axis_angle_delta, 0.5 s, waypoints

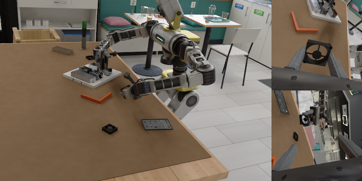R 438 40 199, 0 100 0, 0 0 100, 100. L 403 265 144, 0 -86 -52, -94 -18 28, 52. Base. Camera 938 1499 818, -38 -81 -44, -92 38 11

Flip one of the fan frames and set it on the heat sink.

right position: -0.1 0.0 0.0; rotation: -0.14 -0.89 0.43 0.3
left position: 2.1 -11.0 4.1; rotation: -0.85 -0.50 -0.18 26.9; gripper: 4.2
